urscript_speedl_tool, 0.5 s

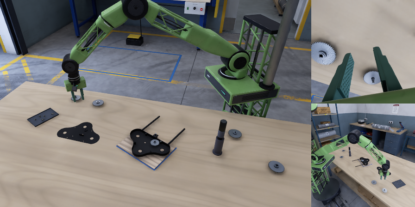R -457 855 1218, 0 100 0, -88 0 -47, 38. Base. Camera 923, 0 59 81, 100 0 0

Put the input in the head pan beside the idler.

speedl(in_tool([-0.187, 0.004, 0.027, -0.01, 0.00, 0.18]), a=5)
rq_move(162)
set_base([0.000, 0.000, 0.000])
